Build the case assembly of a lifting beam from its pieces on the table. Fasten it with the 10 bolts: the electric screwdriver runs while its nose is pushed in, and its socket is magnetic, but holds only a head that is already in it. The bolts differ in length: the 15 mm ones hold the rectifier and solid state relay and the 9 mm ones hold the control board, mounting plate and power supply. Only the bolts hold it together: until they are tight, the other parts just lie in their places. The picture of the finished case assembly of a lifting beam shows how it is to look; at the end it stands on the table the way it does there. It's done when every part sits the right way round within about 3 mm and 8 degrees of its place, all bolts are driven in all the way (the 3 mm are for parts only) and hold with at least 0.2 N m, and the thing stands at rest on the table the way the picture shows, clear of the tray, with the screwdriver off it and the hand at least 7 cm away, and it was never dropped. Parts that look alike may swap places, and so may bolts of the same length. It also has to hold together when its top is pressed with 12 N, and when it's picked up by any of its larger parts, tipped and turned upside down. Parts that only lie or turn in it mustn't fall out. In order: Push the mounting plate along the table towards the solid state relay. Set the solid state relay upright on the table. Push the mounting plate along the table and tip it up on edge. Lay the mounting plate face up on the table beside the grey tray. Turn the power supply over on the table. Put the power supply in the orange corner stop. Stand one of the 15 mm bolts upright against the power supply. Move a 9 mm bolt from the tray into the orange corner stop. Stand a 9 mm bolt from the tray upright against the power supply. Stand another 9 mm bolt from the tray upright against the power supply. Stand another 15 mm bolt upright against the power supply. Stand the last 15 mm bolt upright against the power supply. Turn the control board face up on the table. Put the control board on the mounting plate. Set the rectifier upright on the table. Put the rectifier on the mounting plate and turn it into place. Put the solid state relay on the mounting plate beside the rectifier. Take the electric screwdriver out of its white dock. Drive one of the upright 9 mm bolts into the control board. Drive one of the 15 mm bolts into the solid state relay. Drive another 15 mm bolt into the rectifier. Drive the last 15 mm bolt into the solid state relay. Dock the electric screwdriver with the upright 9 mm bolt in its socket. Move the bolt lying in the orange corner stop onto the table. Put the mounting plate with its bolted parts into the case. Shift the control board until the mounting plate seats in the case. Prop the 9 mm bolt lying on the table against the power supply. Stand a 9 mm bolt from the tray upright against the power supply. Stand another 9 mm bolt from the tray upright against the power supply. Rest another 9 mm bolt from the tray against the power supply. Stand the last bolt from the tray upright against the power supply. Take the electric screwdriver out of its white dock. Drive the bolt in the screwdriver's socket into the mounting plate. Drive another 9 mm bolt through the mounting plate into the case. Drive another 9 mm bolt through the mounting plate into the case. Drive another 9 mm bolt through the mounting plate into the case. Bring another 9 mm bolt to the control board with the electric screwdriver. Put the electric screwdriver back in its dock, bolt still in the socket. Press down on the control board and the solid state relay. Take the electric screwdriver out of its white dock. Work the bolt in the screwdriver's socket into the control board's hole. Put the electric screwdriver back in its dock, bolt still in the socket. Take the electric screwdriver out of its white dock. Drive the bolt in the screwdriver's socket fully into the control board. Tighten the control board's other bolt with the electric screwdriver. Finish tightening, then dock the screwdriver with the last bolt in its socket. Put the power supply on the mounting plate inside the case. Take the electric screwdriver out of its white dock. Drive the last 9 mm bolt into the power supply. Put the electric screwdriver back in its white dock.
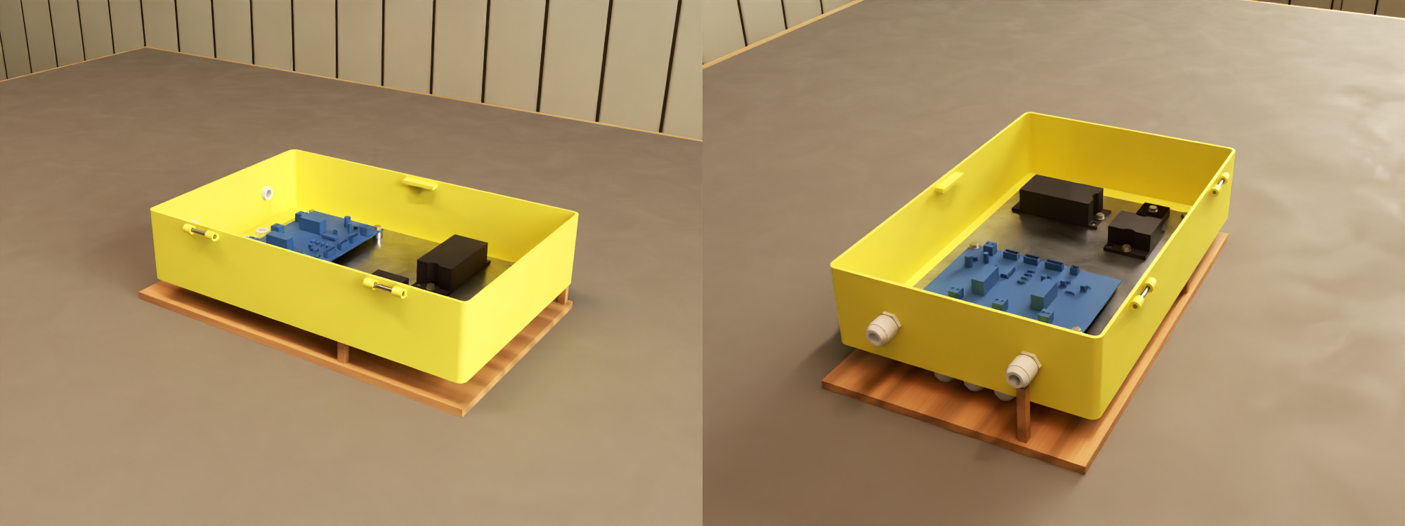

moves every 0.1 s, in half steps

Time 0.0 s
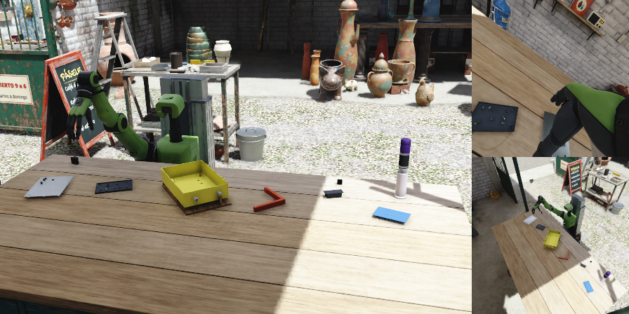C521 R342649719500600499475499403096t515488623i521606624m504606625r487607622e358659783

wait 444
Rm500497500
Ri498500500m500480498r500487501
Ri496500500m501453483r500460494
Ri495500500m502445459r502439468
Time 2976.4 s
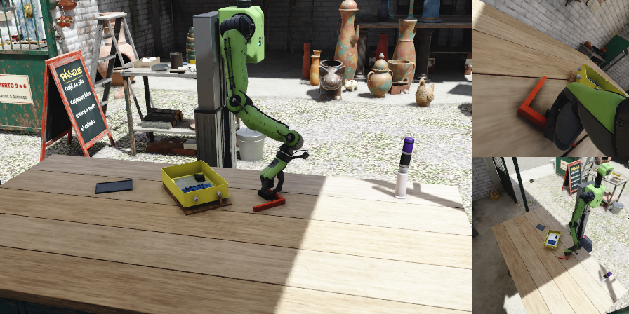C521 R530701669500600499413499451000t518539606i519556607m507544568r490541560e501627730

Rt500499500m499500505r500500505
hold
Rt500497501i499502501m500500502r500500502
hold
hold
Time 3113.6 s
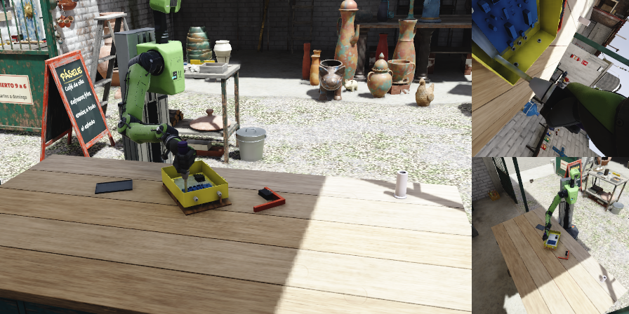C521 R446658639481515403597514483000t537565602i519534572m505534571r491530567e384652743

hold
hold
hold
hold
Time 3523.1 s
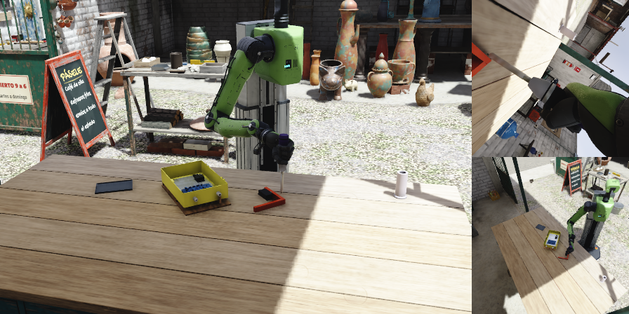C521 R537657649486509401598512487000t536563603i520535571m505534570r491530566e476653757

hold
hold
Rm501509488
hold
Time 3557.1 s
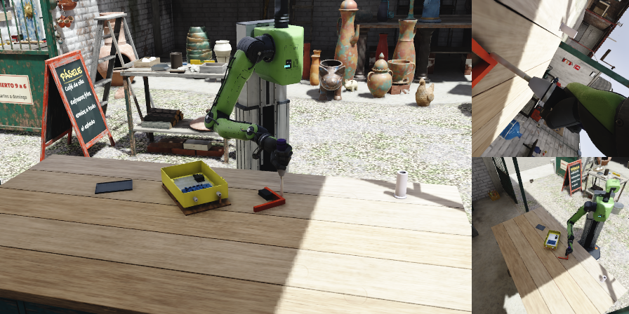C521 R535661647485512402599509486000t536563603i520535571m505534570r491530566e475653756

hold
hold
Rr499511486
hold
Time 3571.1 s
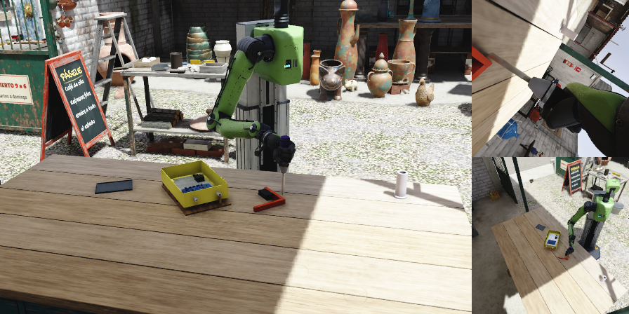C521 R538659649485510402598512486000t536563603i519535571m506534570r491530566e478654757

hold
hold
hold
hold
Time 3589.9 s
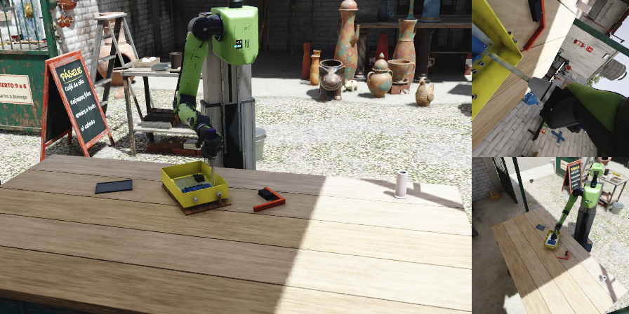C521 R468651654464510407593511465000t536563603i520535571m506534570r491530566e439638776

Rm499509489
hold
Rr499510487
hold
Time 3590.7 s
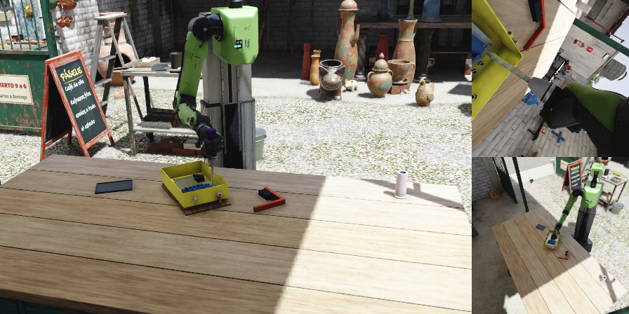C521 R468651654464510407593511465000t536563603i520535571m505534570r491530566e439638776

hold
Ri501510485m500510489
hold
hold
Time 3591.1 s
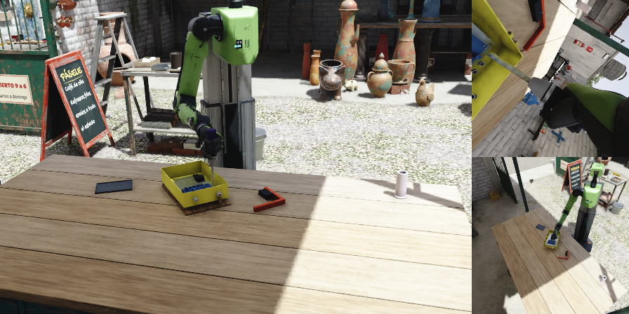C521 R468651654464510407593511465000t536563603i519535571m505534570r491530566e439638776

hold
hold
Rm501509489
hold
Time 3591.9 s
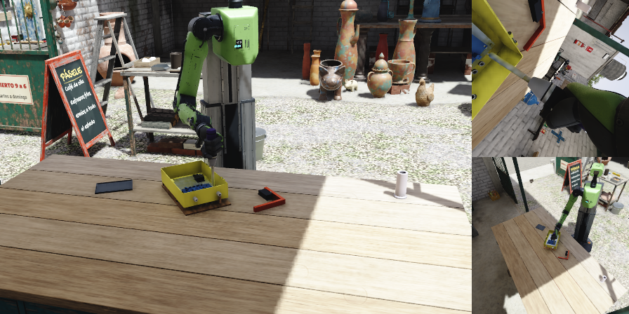C521 R468651654464510407593511465000t536563603i520535571m506534570r491530566e439638776

Rm500509489
hold
hold
hold
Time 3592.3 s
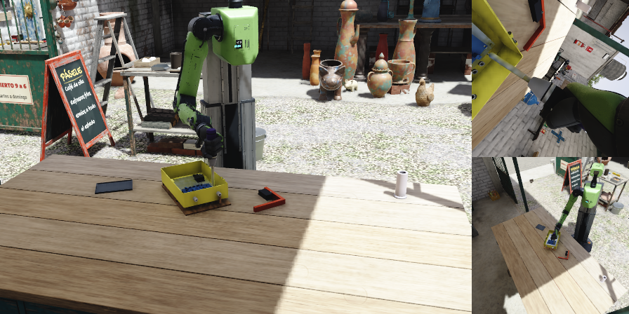C521 R468651654464510407593511465000t536563603i520535571m506534570r491530566e439638776

Rr499510487
hold
hold
hold
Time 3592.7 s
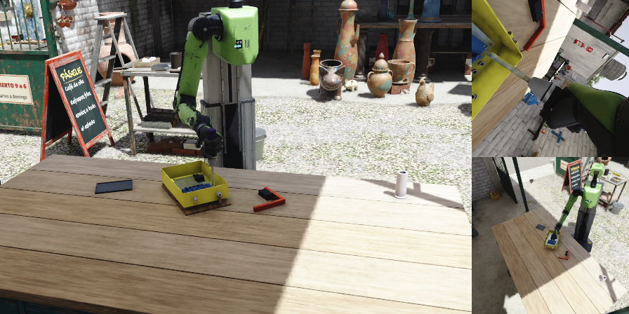C521 R468651654464510407593511465000t536563603i520535571m506534570r491530566e439638776

hold
Rm499509489
hold
hold
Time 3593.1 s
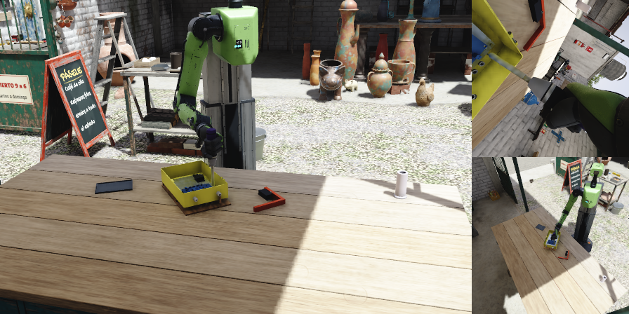C521 R468651654464510407593511465000t536563603i520535571m505534570r491530566e439638776

Rm500509489
hold
hold
hold
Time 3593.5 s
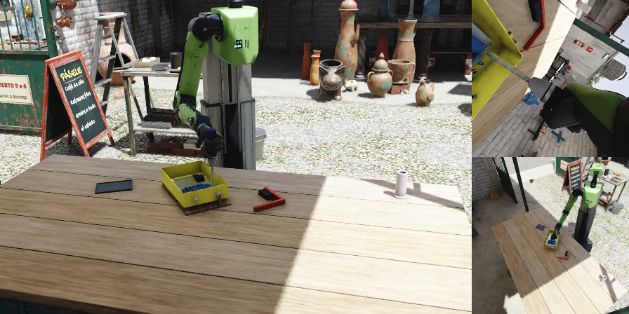C521 R468651654464510407593511465000t536563603i520535571m505534570r491530566e439638776

hold
hold
hold
hold
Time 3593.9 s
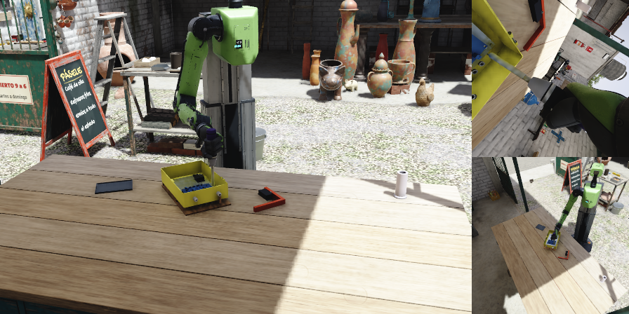C521 R468651654464510407593511465000t536563603i520535571m505534570r491530566e439638776

hold
hold
hold
Rm501509489
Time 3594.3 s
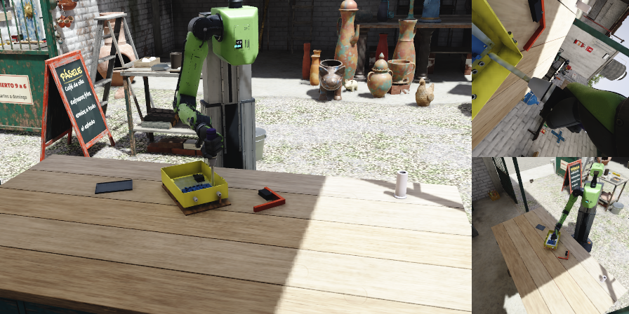C521 R468651654464510407593511465000t536563603i520535571m505534570r491530566e439638776

hold
hold
hold
hold
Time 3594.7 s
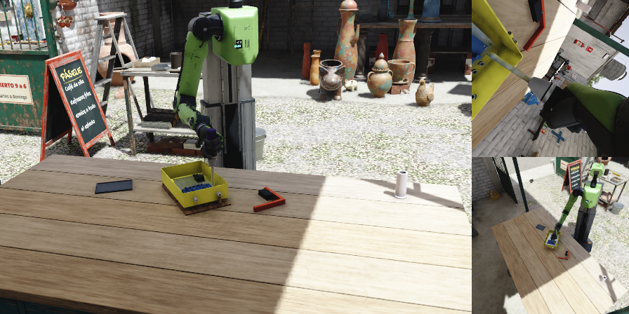C521 R468651654464510407593511465000t536563603i520535571m506534570r491530566e439638776

hold
hold
Rm500509488
hold
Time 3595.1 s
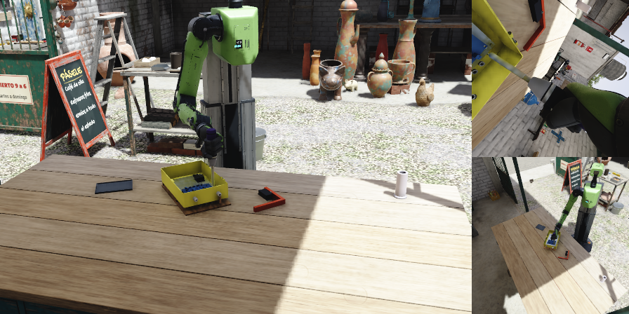C521 R468651654464510407593511465000t536563603i520535571m506534570r491530566e439638776

hold
hold
hold
hold
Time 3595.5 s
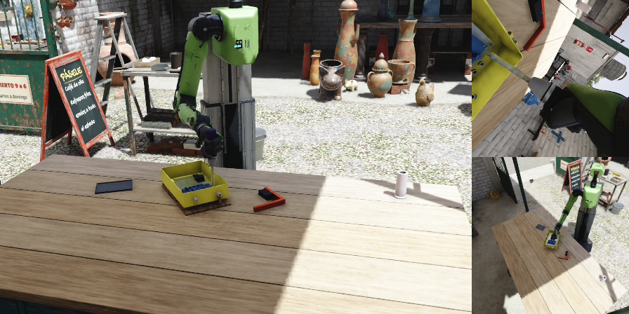C521 R468651654464510407593511465000t536563603i520535571m506534570r491530566e439638776

hold
Rm499509489
hold
hold
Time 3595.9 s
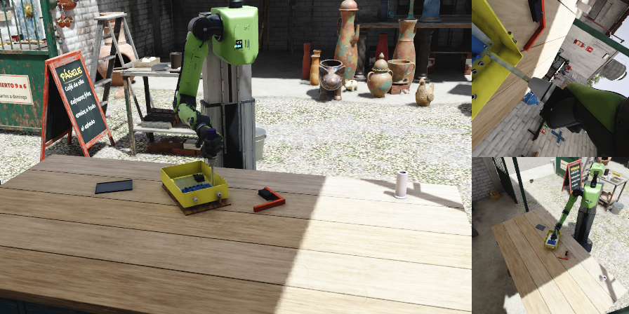C521 R468651654464510407593511465000t536563603i520535571m505534570r491530566e439638776

hold
Rm500509489
hold
hold
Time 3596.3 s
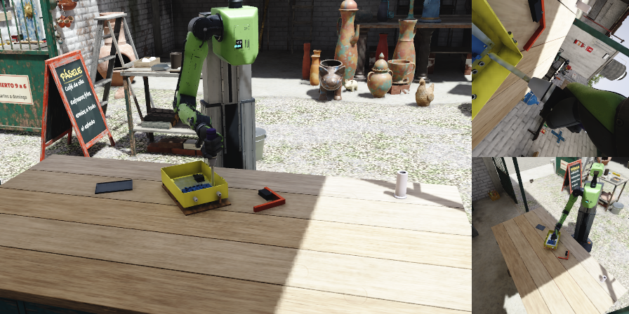C521 R468651654464510407593511465000t536563603i520535571m505534570r491530566e439638776

hold
hold
hold
hold
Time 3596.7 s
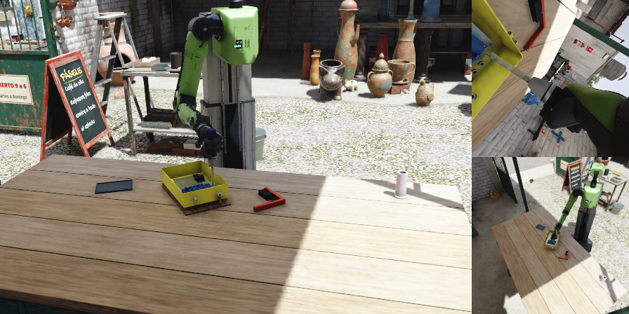C521 R468651654464510407593511465000t536563603i520535571m505534570r491530566e439638776

hold
hold
Rm501509489
hold
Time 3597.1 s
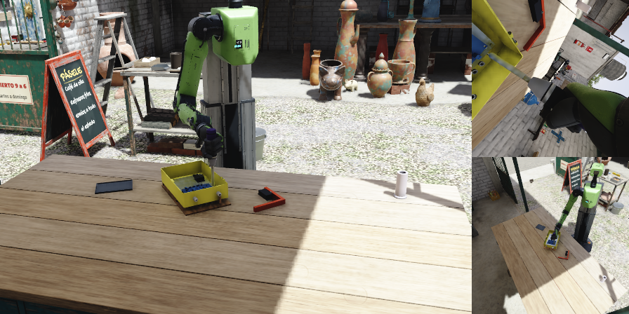C521 R468651654464510407593511465000t536563603i520535571m505534570r491530566e439638776

hold
hold
hold
Rr499511488
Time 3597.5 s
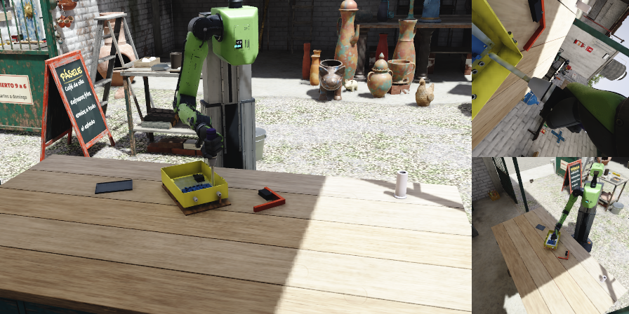C521 R468651654464510407593511465000t536563603i520535571m506534570r491530566e439638776

hold
Rm500509489
hold
hold
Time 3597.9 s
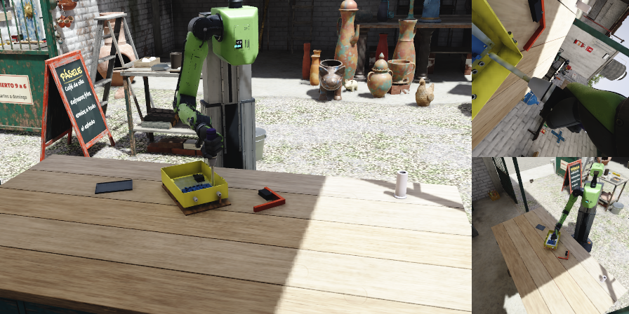C521 R468651654464510407593511465000t536563603i520535571m506534570r491531566e439638776

hold
hold
hold
hold
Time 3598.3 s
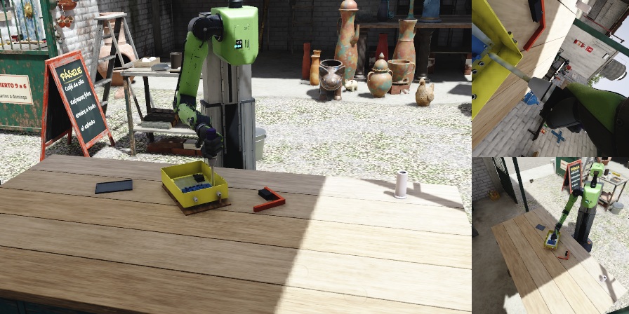C521 R468651654464510407593511465000t536563603i520535571m506534570r491531566e439638776

hold
Rm499509489r500510487
hold
hold
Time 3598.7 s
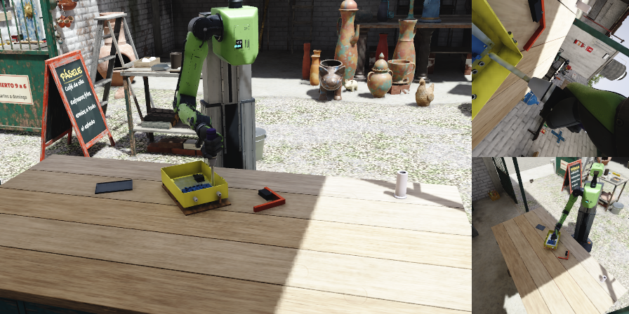C521 R468651654464510407593511465000t536563603i520535571m505534570r491530566e439638776

hold
hold
Rm500509489
hold
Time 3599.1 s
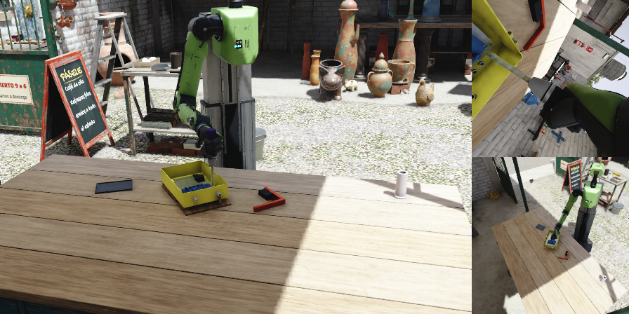C521 R468651654464510407593511465000t536563603i520535571m505534570r491530566e439638776

hold
Rr499510487
hold
hold
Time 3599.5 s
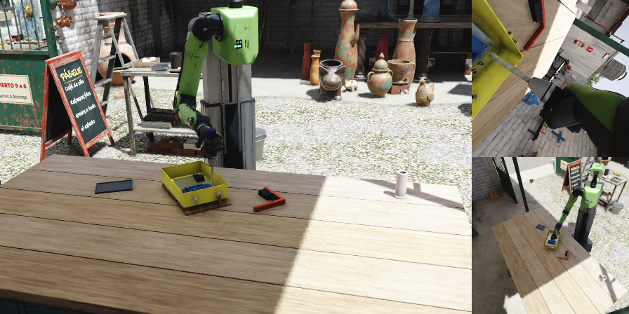C521 R468651654464510407593511465000t536563603i520535571m505534570r491530566e439638776

hold
hold
hold
Rm501509489
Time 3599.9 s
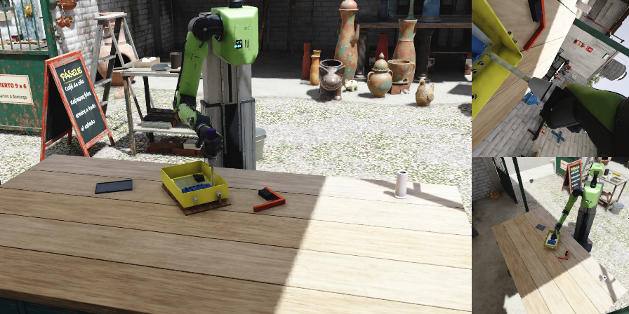C521 R468651654464510407593511465000t536563603i520535571m505534570r491530566e439638776

hold
hold
hold
hold
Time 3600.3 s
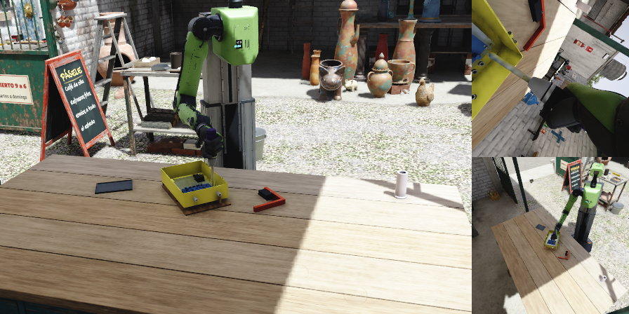C521 R468651654464510407593511465000t536563603i520535571m506534570r491530566e439638776

hold
R508500507
R514504511502498499500m500509489
R514506511
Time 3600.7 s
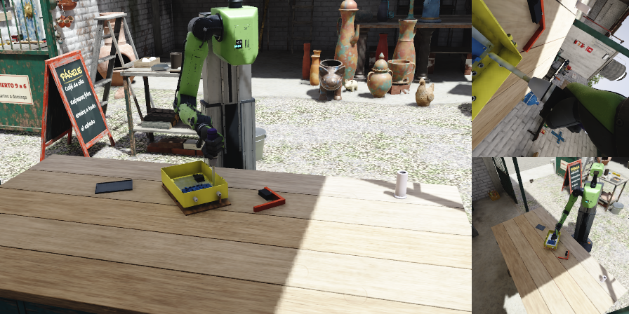C521 R469651655464510407593511466000t536563603i520535571m506534570r491530566e440639777

R508502507
R503502505
R500504504
R502506504
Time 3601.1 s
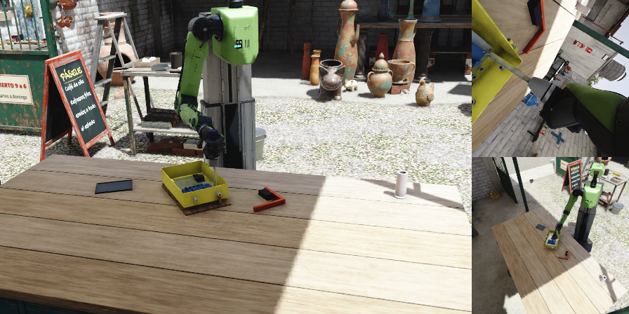C521 R470652656465511407593510466000t536563603i520535571m506534570r491530566e441639777

R502506504m499509489
hold
hold
hold
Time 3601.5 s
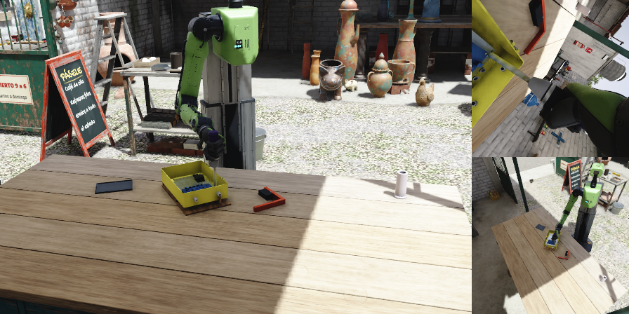C521 R470653656465511407593510466000t536563603i520535571m505534570r491530566e441639777

hold
hold
hold
Rm500509489
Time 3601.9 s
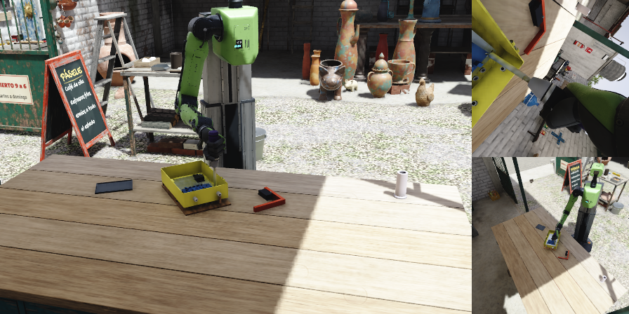C521 R470653656465511407593510466000t536563603i520535571m505534570r491530566e441639777

hold
hold
hold
hold
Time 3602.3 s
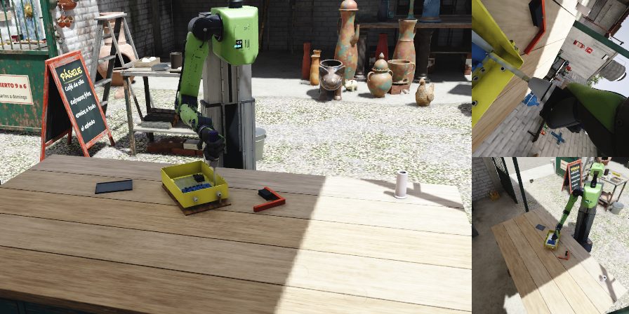C521 R470653656465511407593511466000t536563603i520535571m505534570r491530566e441639777

hold
R501500502m501509489
hold
R501500502
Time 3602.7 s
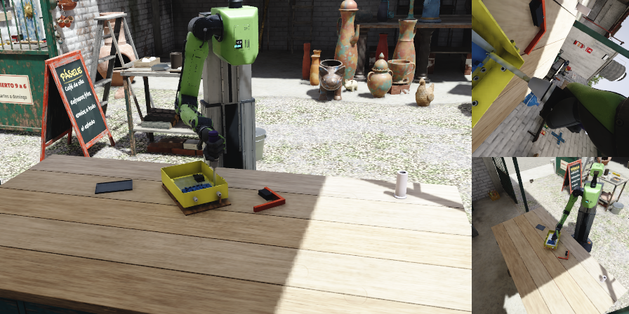C521 R470654655465511407593511466000t536563603i520535571m506534570r491530566e441639777

hold
hold
Rr499510487
hold
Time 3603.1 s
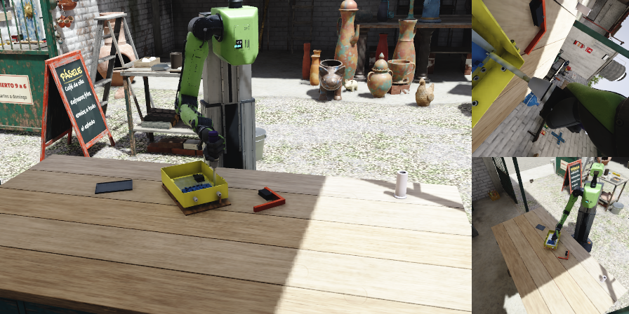C521 R470654655465510407593511466000t536563603i520535571m506534570r491530566e441639777

hold
Rm500510489
hold
hold
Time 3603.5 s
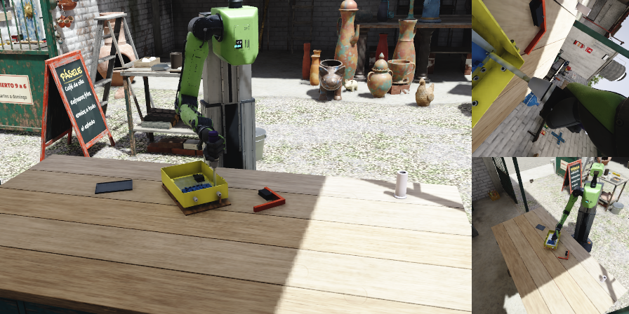C521 R470654655465510407593510466000t536563603i520535571m506534570r491530566e441639777

hold
Ri502510484
Rm499509489
hold
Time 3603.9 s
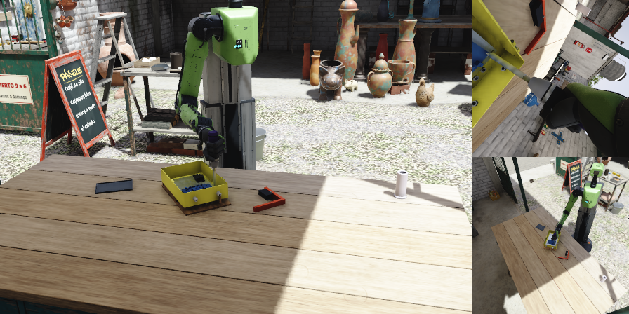C521 R470654655465511407593510466000t536563603i520535571m506534570r491530566e441639777

hold
hold
hold
hold
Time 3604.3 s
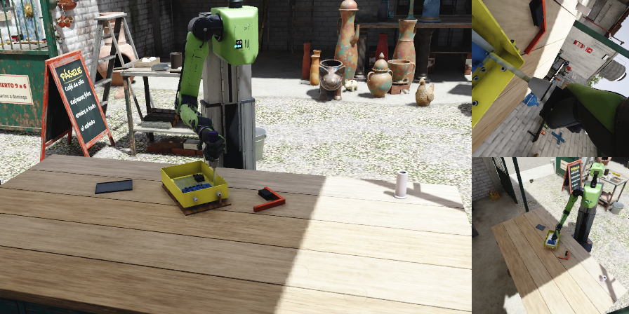C521 R470654655465511407593510466000t536563603i520535571m505534570r491530566e441639777

Ri502510485m500509489
hold
hold
hold
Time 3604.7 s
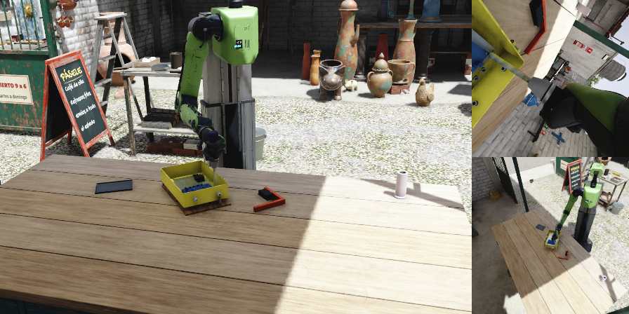C521 R470654655465511407593510466000t536563603i520535571m505534570r491530566e441639777

hold
hold
hold
Rm501509489
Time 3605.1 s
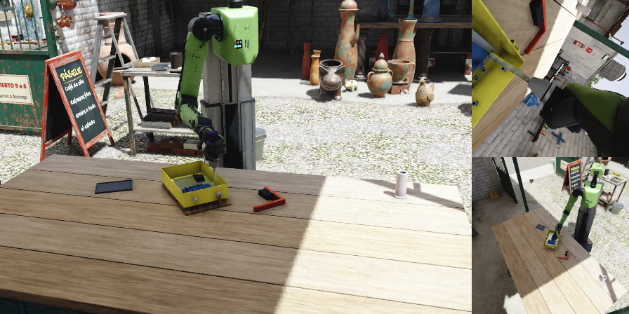C521 R470654655465511407593510466000t536563603i520535571m505534570r491530566e441639777

hold
hold
hold
hold
